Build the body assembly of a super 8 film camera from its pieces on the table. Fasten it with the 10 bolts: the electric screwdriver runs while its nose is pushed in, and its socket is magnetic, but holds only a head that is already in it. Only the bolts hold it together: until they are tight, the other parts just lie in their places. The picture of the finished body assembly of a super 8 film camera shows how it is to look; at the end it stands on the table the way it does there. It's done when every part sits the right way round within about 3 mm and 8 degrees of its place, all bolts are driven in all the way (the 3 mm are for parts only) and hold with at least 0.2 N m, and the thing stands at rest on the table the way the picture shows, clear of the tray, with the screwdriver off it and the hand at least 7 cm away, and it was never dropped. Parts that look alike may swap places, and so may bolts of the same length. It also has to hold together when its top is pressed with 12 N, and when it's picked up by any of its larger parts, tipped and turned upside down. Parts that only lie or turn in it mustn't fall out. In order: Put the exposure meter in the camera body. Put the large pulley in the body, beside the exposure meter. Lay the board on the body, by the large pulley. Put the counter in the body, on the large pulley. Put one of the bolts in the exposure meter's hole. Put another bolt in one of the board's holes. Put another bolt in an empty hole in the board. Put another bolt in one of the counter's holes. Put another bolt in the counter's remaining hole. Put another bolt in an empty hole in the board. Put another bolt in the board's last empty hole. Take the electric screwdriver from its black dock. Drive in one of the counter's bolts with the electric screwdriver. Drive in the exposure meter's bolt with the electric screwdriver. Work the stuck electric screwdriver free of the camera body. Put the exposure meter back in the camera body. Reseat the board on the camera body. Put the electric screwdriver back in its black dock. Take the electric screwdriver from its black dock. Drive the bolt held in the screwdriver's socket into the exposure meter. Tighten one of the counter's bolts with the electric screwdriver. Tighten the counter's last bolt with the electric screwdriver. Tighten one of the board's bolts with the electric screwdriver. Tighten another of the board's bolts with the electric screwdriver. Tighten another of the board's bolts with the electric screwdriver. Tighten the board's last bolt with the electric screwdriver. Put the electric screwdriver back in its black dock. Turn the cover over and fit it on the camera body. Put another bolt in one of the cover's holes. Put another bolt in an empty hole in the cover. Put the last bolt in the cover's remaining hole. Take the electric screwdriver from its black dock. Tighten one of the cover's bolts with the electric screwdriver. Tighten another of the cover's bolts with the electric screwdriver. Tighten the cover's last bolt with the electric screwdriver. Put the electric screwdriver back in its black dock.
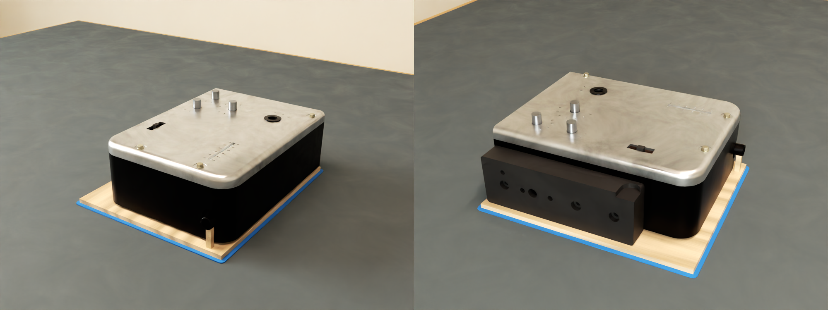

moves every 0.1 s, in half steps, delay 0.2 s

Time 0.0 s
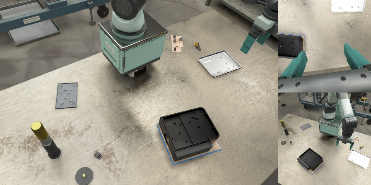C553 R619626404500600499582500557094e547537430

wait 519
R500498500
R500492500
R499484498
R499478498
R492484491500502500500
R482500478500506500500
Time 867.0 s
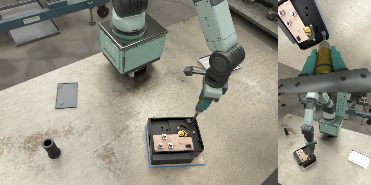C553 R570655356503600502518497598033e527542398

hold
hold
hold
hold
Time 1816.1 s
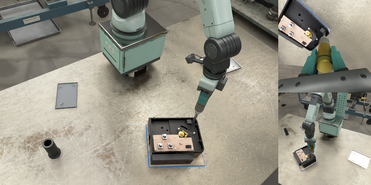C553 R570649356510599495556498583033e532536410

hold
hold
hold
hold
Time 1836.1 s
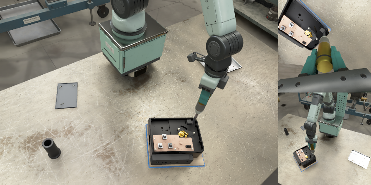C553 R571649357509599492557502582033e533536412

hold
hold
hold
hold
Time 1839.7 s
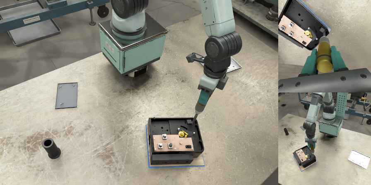C553 R570649356510599493557500582033e532536411

hold
hold
hold
hold
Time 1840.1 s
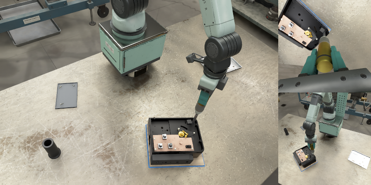C553 R570649356510599493557500582033e532536411

hold
hold
hold
hold
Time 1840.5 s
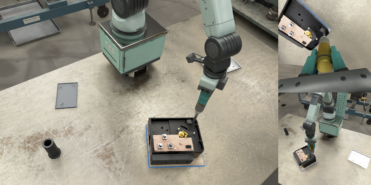C553 R570649356510599493557500582033e532536411

R499500498503500498500
R498500497
R498500497503500498500
R496500498503500498500
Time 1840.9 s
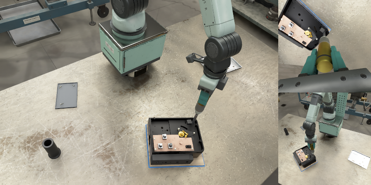C553 R570649356510599494557499582033e532536411

hold
hold
R499500498
hold
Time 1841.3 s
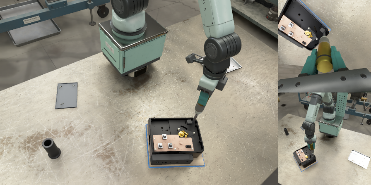C553 R570649356511599494556499583033e532536410

hold
hold
hold
hold
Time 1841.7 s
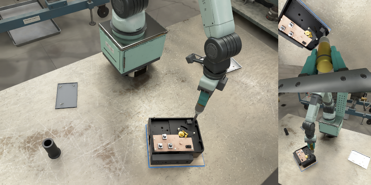C553 R570649356510599494557499582033e532536410

hold
hold
R499500498504500500500
R496500498
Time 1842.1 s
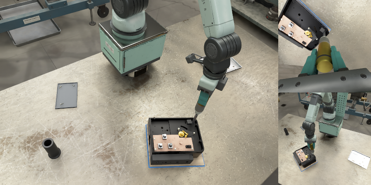C553 R570649356510599494557499582033e532536410

R492500503502500496500
R489500505500500496500
hold
R493500500
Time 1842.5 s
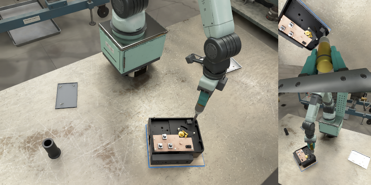C553 R570649356512599494557499582033e531536411

R498500497504500500500
R503500493508500505500
R505500492509500506500
R505500492508500505500
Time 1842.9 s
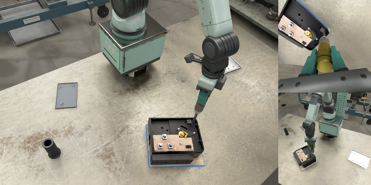C553 R570649356511599494556499583033e531536411

R503500493508500505500
hold
R494500501502500499500
R487500506499500494500
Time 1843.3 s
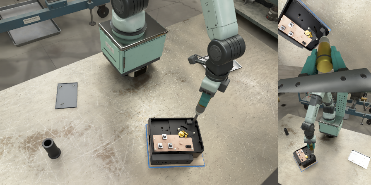C553 R571649355508600497556498583033e533538409

R487500506499500494500
R489500505500502496500
R490500504500502496500
R494500501501500497500
